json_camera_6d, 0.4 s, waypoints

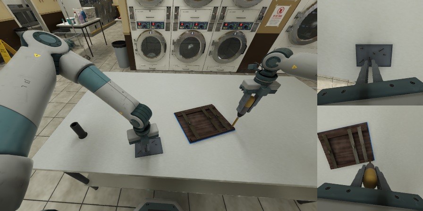R 442 20 603, 2 73 68, 100 2 -6, 35. L -68 223 602, 0 72 70, 95 -21 22, 13. Base. Camera 616, 0 -72 -70
{"right": {"position": [0.442, 0.020, 0.603], "rotation": [0.054, -0.679, 0.732, 0.998, 0.019, -0.057], "gripper": 0.035}, "left": {"position": [-0.068, 0.223, 0.602], "rotation": [-0.305, -0.662, 0.684, 0.952, -0.211, 0.221], "gripper": 0.013}, "base": [0.000, 0.000, 0.000]}

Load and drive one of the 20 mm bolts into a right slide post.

{"right": {"position": [0.443, 0.024, 0.607], "rotation": [0.055, -0.679, 0.732, 0.998, 0.021, -0.056], "gripper": 0.025}, "left": {"position": [-0.068, 0.223, 0.602], "rotation": [-0.305, -0.662, 0.684, 0.952, -0.211, 0.221], "gripper": 0.013}, "base": [0.000, 0.000, 0.000]}
